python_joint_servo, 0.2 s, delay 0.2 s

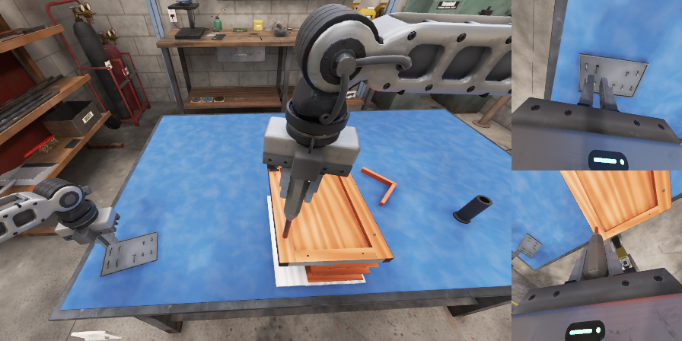R joints 102 31 -88 120 -78 91 -78, 334 -68 1104, 2 1 -100, -22 -98 -2, 29. L joints 29 66 -52 91 68 -71 -147, 383 410 822, -1 0 -100, 21 -98 0, 12. Torso joints 490. Base. Head 0 45. Camera 122 0 1365, 71 0 -71, 0 -100 0
right.servo_j([1.780, 0.539, -1.536, 2.099, -1.360, 1.593, -1.355])
right.gripper.move(0.029)
left.servo_j([0.509, 1.158, -0.912, 1.590, 1.188, -1.245, -2.567])
left.gripper.move(0.012)
torso.move(0.490)
base.move(0.000, 0.000, 0.000)
head.move(-0.001, 0.785)

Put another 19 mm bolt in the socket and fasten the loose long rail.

right.servo_j([1.766, 0.542, -1.543, 2.098, -1.370, 1.585, -1.363])
right.gripper.move(0.000)
left.servo_j([0.509, 1.157, -0.913, 1.589, 1.188, -1.245, -2.567])
head.move(-0.003, 0.785)
